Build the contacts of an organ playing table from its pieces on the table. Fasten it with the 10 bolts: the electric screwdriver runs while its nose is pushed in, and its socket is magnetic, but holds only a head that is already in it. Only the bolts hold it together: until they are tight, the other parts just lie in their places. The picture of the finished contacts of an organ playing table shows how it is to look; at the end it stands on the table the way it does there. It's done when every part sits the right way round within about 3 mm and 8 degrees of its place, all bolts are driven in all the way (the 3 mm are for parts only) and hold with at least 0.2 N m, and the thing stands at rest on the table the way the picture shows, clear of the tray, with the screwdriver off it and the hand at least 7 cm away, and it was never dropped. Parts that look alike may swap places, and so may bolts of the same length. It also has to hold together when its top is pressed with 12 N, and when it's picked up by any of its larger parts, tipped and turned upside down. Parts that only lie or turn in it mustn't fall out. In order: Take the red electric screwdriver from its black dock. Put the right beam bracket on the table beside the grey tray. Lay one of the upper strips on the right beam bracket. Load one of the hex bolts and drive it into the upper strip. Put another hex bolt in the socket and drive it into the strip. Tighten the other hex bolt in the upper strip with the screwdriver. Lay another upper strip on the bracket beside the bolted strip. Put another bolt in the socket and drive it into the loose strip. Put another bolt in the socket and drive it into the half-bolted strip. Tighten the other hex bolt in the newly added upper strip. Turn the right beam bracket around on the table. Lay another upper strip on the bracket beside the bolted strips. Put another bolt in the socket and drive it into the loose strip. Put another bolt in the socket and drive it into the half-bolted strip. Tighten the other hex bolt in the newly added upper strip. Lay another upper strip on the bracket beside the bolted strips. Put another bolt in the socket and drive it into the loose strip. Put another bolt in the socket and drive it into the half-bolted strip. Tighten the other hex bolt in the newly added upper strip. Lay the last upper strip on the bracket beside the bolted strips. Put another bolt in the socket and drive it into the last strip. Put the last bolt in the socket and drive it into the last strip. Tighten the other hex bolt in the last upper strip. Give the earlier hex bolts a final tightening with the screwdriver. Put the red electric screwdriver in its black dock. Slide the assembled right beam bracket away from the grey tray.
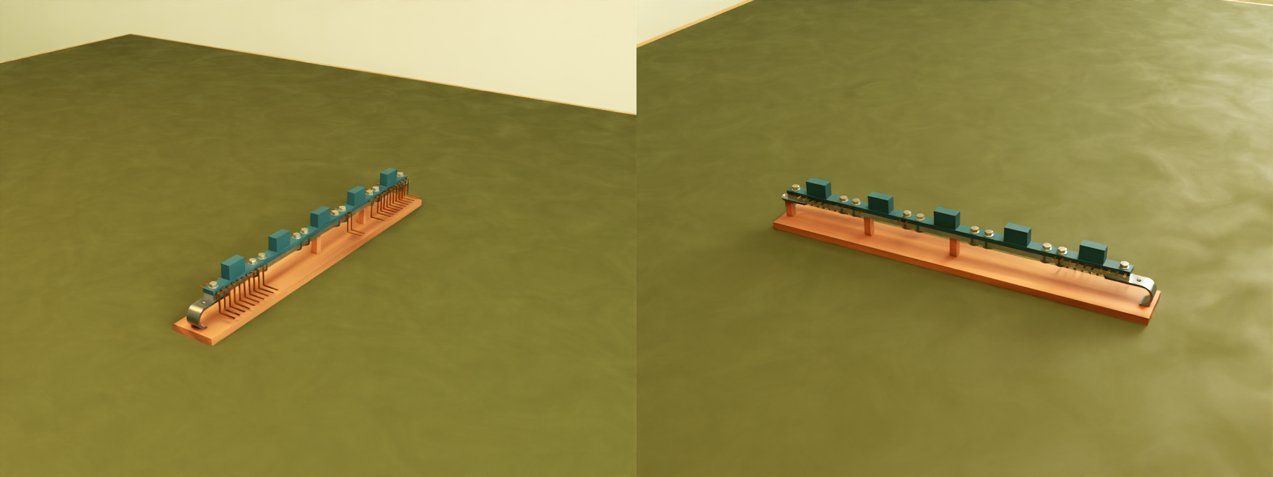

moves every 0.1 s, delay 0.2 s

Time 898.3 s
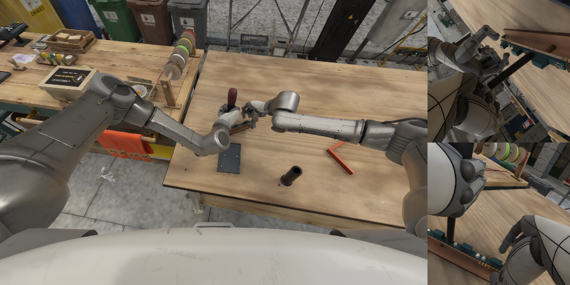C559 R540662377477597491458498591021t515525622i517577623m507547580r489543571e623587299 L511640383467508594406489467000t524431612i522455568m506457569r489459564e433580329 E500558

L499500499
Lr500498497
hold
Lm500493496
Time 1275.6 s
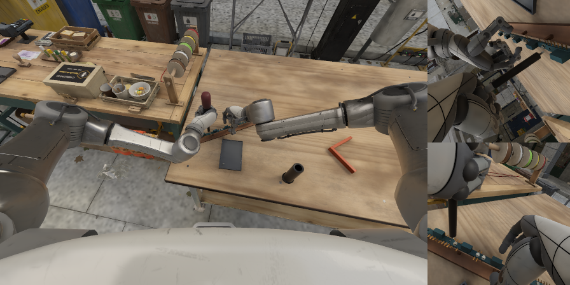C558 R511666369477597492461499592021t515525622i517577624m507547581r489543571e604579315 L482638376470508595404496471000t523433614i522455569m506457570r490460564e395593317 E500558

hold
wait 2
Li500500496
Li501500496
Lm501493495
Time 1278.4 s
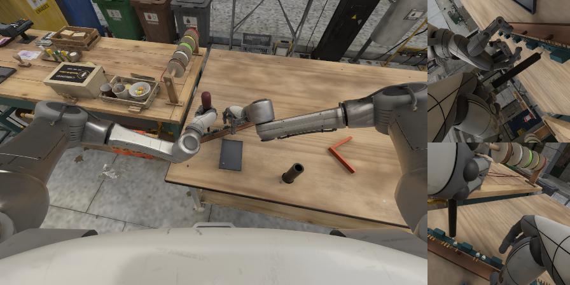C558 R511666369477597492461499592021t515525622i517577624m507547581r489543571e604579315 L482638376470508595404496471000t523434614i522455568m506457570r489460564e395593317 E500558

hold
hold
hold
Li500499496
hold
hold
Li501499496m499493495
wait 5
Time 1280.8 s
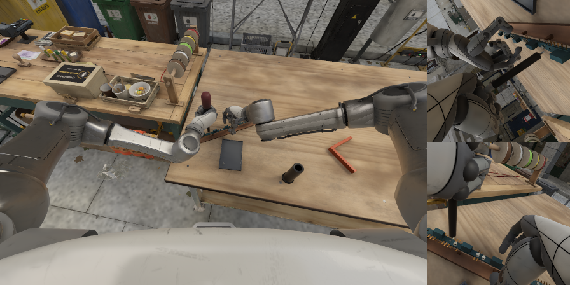C558 R511666369477597492461499592021t515525622i517577624m507547581r489543571e604579315 L482638376470508595404496471000t523433614i522455568m506457570r489460564e395593317 E500558

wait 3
Lm500492495
Li499499497
hold
Lr499492495
hold
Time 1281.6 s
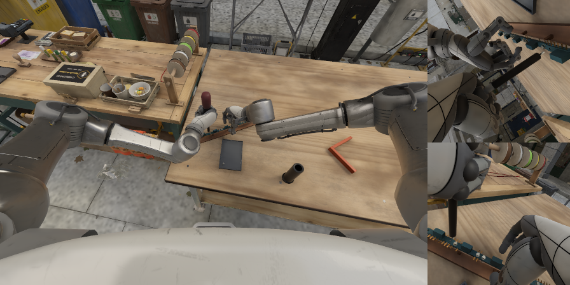C558 R511666369477597492461499592021t515525622i517577624m507547581r489543571e604579315 L482638376470508595404496471000t523434614i522455568m505457569r489461563e395593317 E500558

hold
Li500499496
Lm501492495
Li501499496
Lr500492495
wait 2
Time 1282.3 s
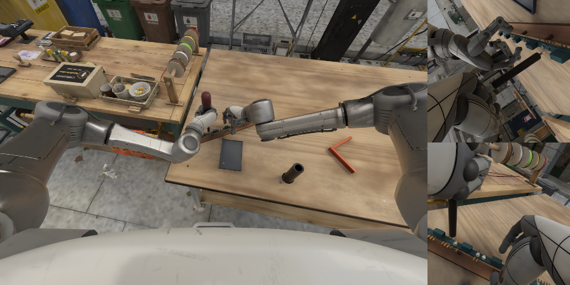C558 R511666369477597492461499592021t515525622i517577624m507547581r489543571e604579315 L482638376470508595404496471000t523434614i522455568m506457570r489460564e395593317 E500558

hold
hold
hold
Lr499492495
Lm499493495
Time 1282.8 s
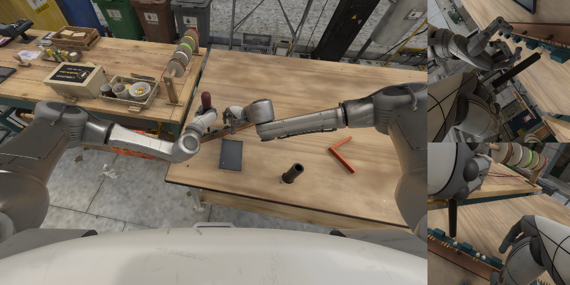C558 R511666369477597492461499592021t515525622i517577624m507547581r489543571e604579315 L482638376470508595404496471000t523434614i522455568m506457570r490460564e395593317 E500558

hold
hold
hold
hold
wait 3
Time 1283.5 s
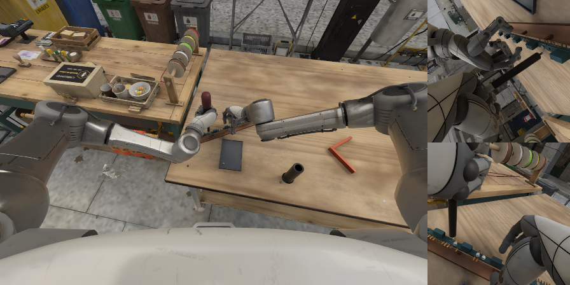C558 R511666369477597492461499592021t515525622i517577624m507547581r489543571e604579315 L482638376470508595404496471000t523434614i522455568m505457570r490460564e395593317 E500558

hold
Lr499492495
Lm501493494
hold
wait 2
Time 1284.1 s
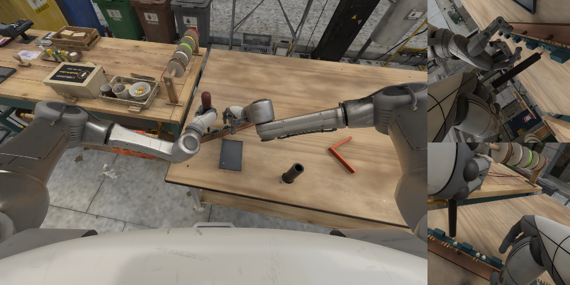C558 R511666369477597492461499592021t515525622i517577624m507547581r489543571e604579315 L482638376470508595404496471000t523434614i522455568m506457569r489460564e395593317 E500558

Li499499497
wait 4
Li500499497m499492495
hold
hold
Li501499496
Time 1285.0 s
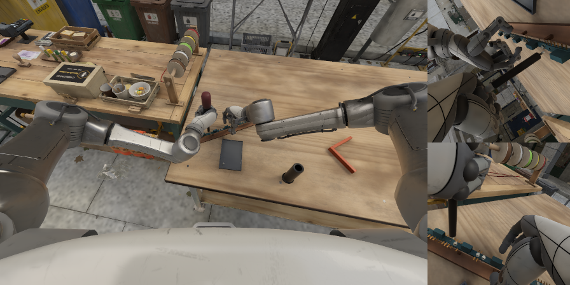C558 R511666369477597492461499592021t515525622i517577624m507547581r489543571e604579315 L482638376470508595404496471000t523433614i522455569m506457569r489460564e395593317 E500558

hold
hold
Lr499492494
Lm501493495
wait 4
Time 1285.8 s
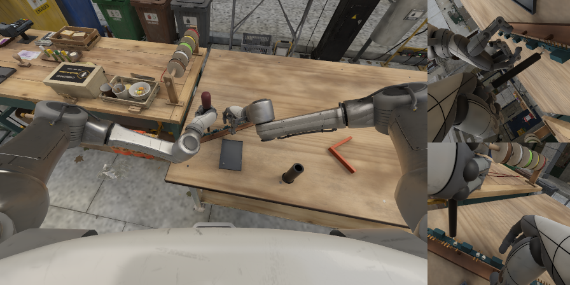C558 R511666369477597492461499592021t515525622i517577624m507547581r489543571e604579315 L482638376470508595404496471000t523433614i522455569m506457570r489460564e395593317 E500558

hold
hold
Lm500493494r499492495
Li500499496
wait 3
L500500500498500500500
L499501500497499500500m499492495
L499501499497499500500
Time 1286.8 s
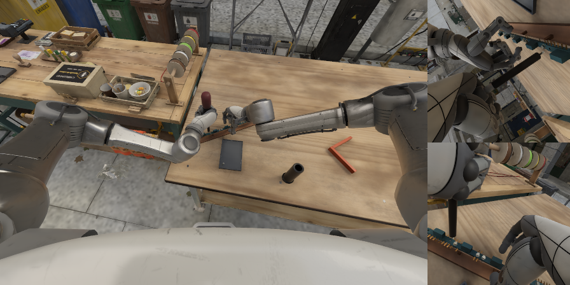C558 R511666369477597492461499592021t515525622i517577624m507547581r489543571e604579315 L482638376470508595404496471000t523434614i522455568m506457569r489460564e395593317 E500558

L499501498
L499501498
hold
L499500499
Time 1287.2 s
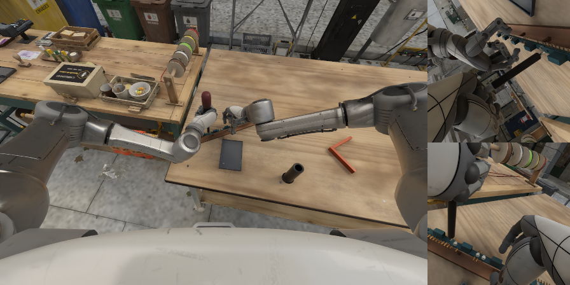C558 R511666369477597492461499592021t515525622i517577624m507547581r489543571e604579315 L482639376470511595405495470000t523434614i522455568m505457570r489460564e395593317 E500558

Li499499496
Lr500492495
Lm501493495
hold
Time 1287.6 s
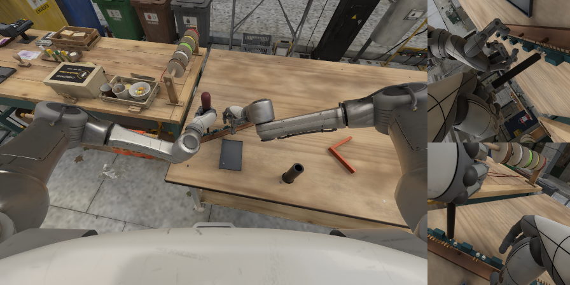C558 R511666369477597492461499592021t515525622i517577624m507547581r489543571e604579315 L481640376470511595405495470000t523434614i522455568m505457570r489460564e395593317 E500558

Li500499496
hold
hold
Li501499496
hold
hold
Lr499492495
hold
hold
hold
Lm499493494
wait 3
Li500499497
hold
hold
Lr499492494
Lm500492495
hold
Lm501492495
hold
Li499499496
hold
hold
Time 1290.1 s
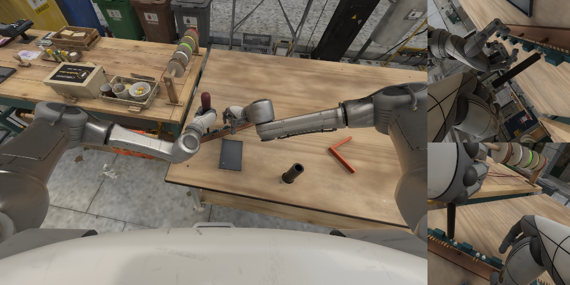C558 R511666369477597492461499592021t515525622i517577624m507547581r489543571e604579315 L481640376470511595405495470000t523434614i522455568m506457570r489460564e395593317 E500558

Lr499492495
hold
Li500499496
hold
Li501499496
Lm499493495
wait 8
Lm501493495
hold
hold
Li500499496
hold
hold
hold
hold
hold
Lm499493495
hold
hold
hold
hold
Lr499492496
hold
hold
Lm501493494r499492495
hold
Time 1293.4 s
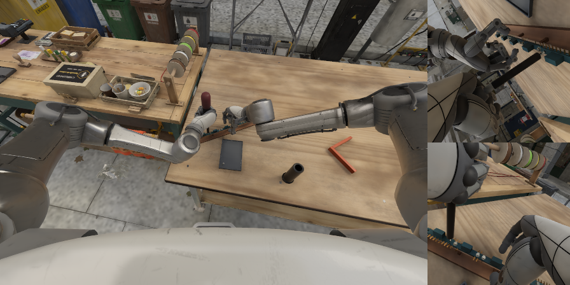C558 R511666369477597492461499592021t515525622i517577624m507547581r489543571e604579315 L481640376470511595405495470000t523434614i522455568m505457570r489460564e395593317 E500558

hold
Li499499496
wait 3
Li500499496
Lr500492495
hold
Li501499496
hold
Lm499492495
hold
hold
Lr499492494
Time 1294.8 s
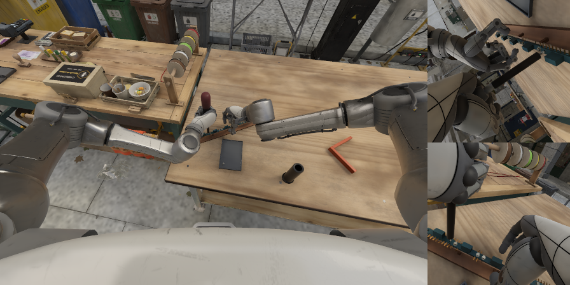C558 R511666369477597492461499592021t515525622i517577624m507547581r489543571e604579315 L481640376470511595405495470000t523433614i522455568m506457569r490460564e395593317 E500558

hold
hold
hold
L500499499499500500500m500493495
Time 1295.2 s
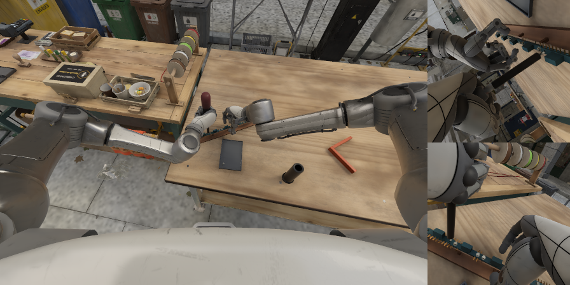C558 R511666369477597492461499592021t515525622i517577624m507547581r489543571e604579315 L481640376470511595405495470000t523433614i522455568m505457570r490460563e395593317 E500558

L500499499499500501500
L500499499r499492495
L500499499
L500500499i500499497m501493495
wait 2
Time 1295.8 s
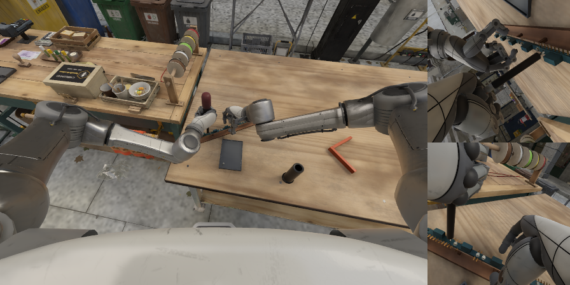C558 R510666369477597492461499592021t515525622i517577624m507547581r489543571e604579315 L481640376469511595405494470000t523433614i522455568m506457570r490460564e395593317 E500558

L500499499
hold
hold
hold
Li499499496
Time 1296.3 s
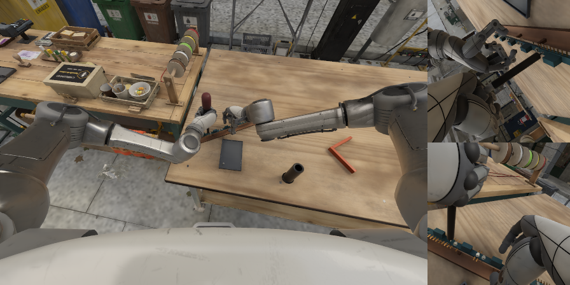C558 R511666369477597492461499592021t515525622i517577624m507547581r489543571e604579315 L482641377470511595405494470000t523434614i522455568m506457569r489460563e395594317 E500558

Lm499493494
hold
hold
hold
Li500499496
hold
hold
Li501499497m500492495
hold
hold
hold
hold
Lm501492495
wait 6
Lm499493495
Li500500496
Lr498492495
hold
hold
hold
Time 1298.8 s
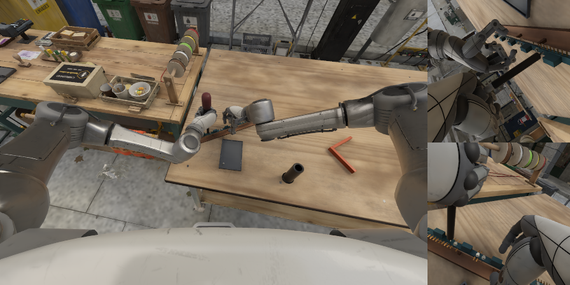C558 R511666369477597492461499592021t515525622i517577624m507547581r489543571e604579315 L482641377469511595405494470000t523434614i522455568m506457570r489460563e395594317 E500558

Li499499496
Lr500492495
hold
Lm501493495
hold
Li500499497
hold
Li501499497
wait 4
Lm499493495
Li500499496
L499499499
L499500499
L500500499
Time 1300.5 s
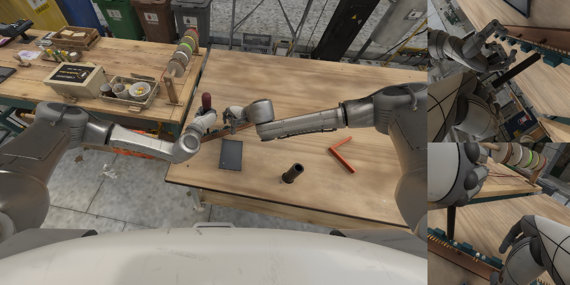C558 R511666369477597492461499592021t515525622i517577624m507547581r489543571e604579315 L482641377470511595405494470000t523433614i522455568m506457569r489460564e395594317 E500558

L500500498
L500499498
hold
L501498498
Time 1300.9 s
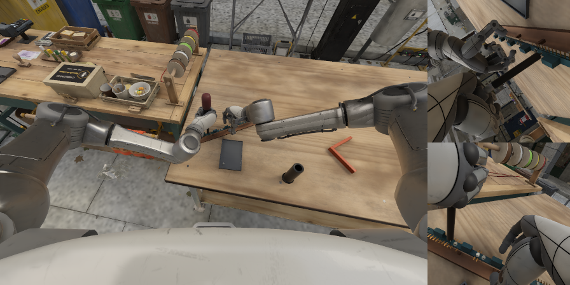C558 R511666369477597492461499592021t515525622i517577624m507547581r489543571e604579315 L481641376469511595405494470000t523433614i522455568m505457569r489460563e395594317 E500558

Lm501493494
L500498498
hold
hold
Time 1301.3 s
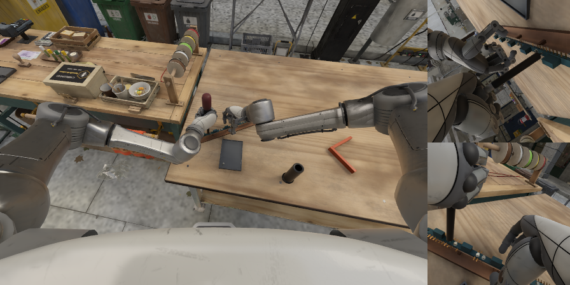C558 R511666369477597492461499592021t515525622i517577624m507547581r489543571e604579315 L482641376470511595405494470000t523433614i522455568m506457569r489460563e395594317 E500558

L499499499
L499500499
L500500499m500492495
hold
L501499498
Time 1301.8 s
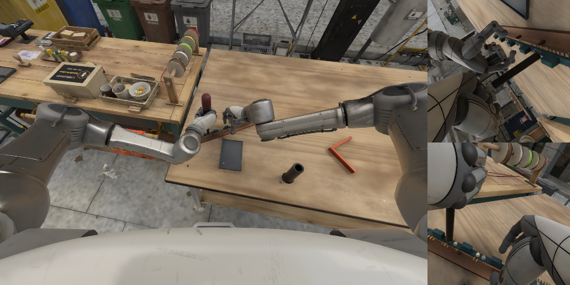C558 R511666369477597492461499592021t515525622i517577624m507547581r489543571e604579315 L481641376469511595405494470000t523433614i522455568m506457569r489460563e395594317 E500558

L500499499
L500499500
L499499499
Lm499492495
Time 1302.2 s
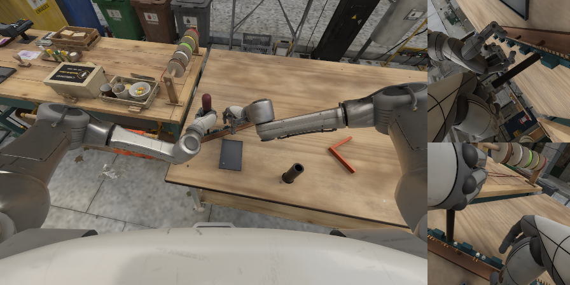C558 R511666369477597492461499592021t515525622i517577624m507547581r489543571e604579315 L482642376469511595405494470000t523433614i522455568m506457569r489460563e395594317 E500558

hold
L501499499
L500499499
hold
Li499499497
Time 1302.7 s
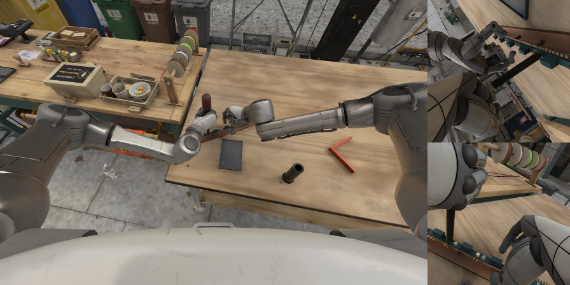C558 R510666369477597492461499592021t515525622i517577624m507547581r489543571e604579315 L482642376469511595405494470000t523433614i522455568m505457569r489460563e395595316 E500558

L500499498
L500499499
L500499500
Li500499497m501493495
L499499498
hold
L500500499i501499497
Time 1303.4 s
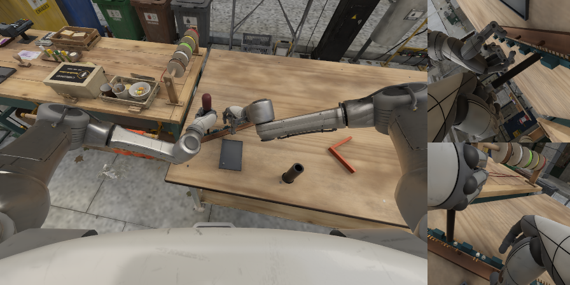C558 R511666369477597492461499592021t515525622i517577624m507547581r489543571e604579315 L482642376469511595405494470000t523433614i522455569m506457570r489460564e395595317 E500558

hold
hold
hold
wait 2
Li500499496
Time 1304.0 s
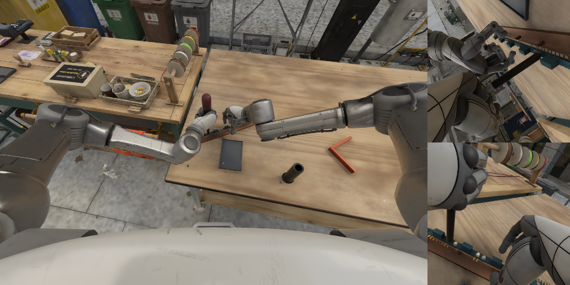C559 R512666371477597492461499592021t515525622i517577624m507547581r489543571e606578318 L483642378469511594405494469000t523433614i522455568m505457569r489460563e397594318 E500558

hold
Lm500493495
hold
hold
hold
hold
hold
Lm499493495
hold
hold
hold
hold
hold
Lm501493494
hold
hold
hold
hold
Lm500492495
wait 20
Lr500492495
L500501498
Le503499502
L500501499
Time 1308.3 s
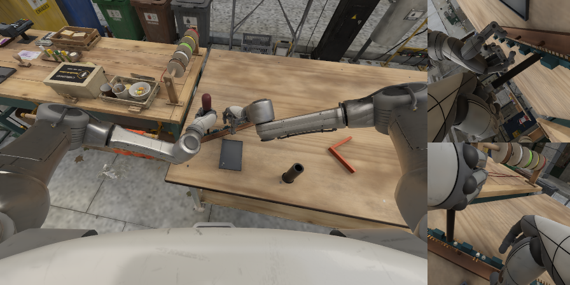C558 R511666369477597492461499592021t515525622i517577624m507547581r489543571e604579315 L482642376470511595405494470000t523433614i522455568m506457569r489460563e395595317 E500558

L500501499
hold
L500501499r499492495
Li499499497
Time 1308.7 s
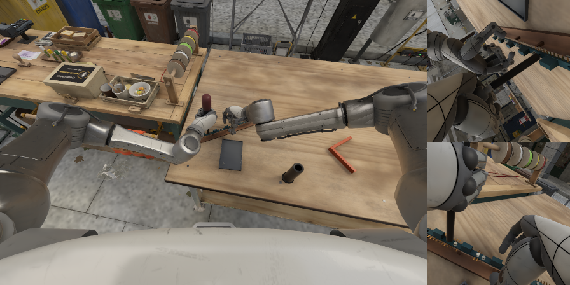C559 R512666371477597492461499592021t515525622i517577624m507547581r489543571e606578318 L483642378469511594405494469000t523433614i522455568m506457569r490460563e397594318 E500558

L500501499
hold
L500501498
Li500499496
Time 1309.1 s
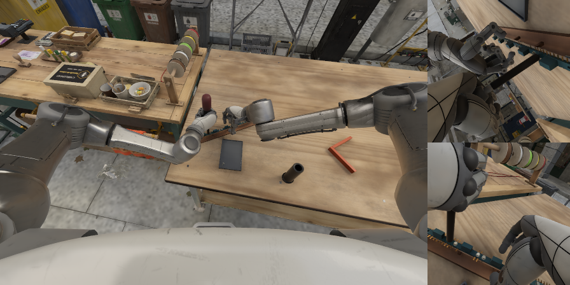C559 R512666371477597492461499592021t515525622i517577624m507547581r489543571e606578318 L483642378469512594405494469000t523433614i522455568m506457569r490460563e397594318 E500558

L500502499
Li501499496
hold
Lm500492495
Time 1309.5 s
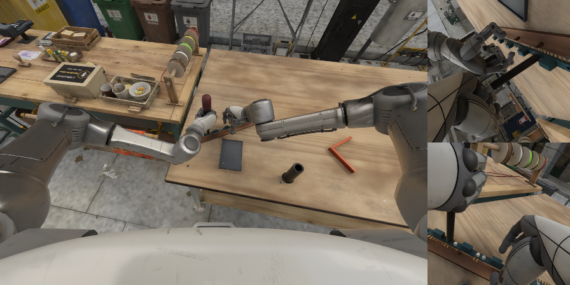C559 R512666371477597492461499592021t515525622i517577624m507547581r489543571e606578318 L483642378469512594405494469000t523433614i522455568m506457569r490460563e397594318 E500558

hold
hold
hold
hold
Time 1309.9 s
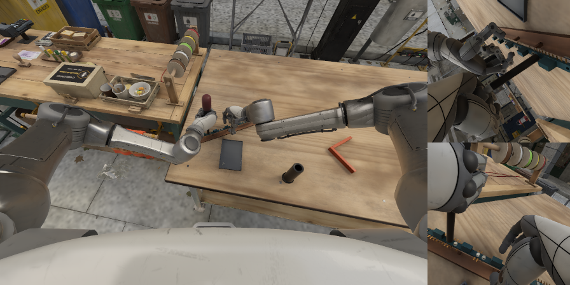C559 R512666371477597492461499592021t515525622i517577624m507547581r489543571e606578318 L483643378469512594405494469000t523433614i522455568m506457569r490460563e397594318 E500558

Lr499492496
hold
hold
L500500499
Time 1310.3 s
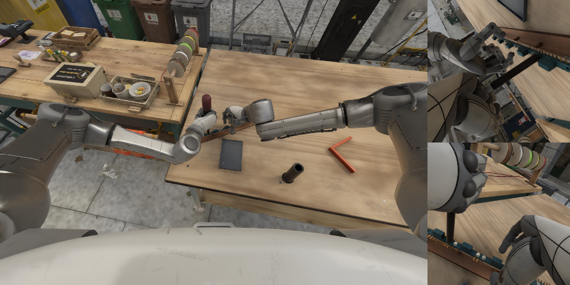C559 R512666371477597492461499592021t515525622i517577624m507547581r489543571e606578318 L483643378469512594405494469000t523433614i522455568m506457569r489460563e397594318 E500558

L500499499
L500498498
L500498498
hold
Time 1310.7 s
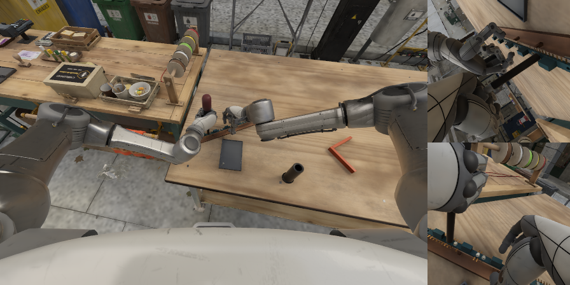C559 R512666371477597492461499592021t515525622i517577624m507547580r489543571e606578318 L483642378469512594405494469000t523433614i522455568m506457570r489460564e397594318 E500558

L500499499r499493495
hold
hold
hold
hold
